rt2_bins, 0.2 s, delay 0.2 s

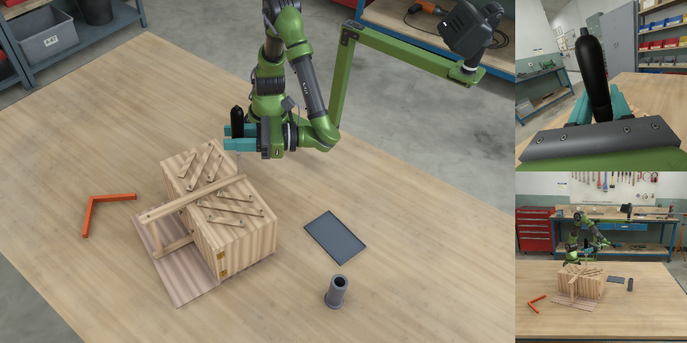R 326 138 1071, 64 -77 0, -77 -64 0, 34. Camera 813 622 1745, -50 -41 -76, -63 77 0

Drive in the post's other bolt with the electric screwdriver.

0 128 128 128 128 128 128 254
